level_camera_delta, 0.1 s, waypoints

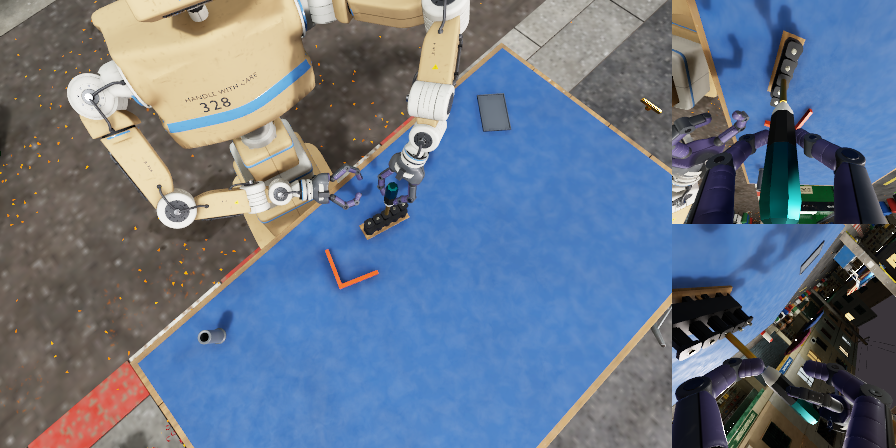R 28 956 387, 98 18 12, 5 -74 67, 40, tips 0 -29 130, 0 28 131. L 103 896 333, -25 93 -27, 75 1 -66, 23, tips 0 18 145, 0 -21 146. Base. Camera 1136, -5 96 28, 100 5 0

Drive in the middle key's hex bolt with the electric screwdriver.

R500500499500500500499i500500500 L501508501501500500485t500475488i500537481 B500501500
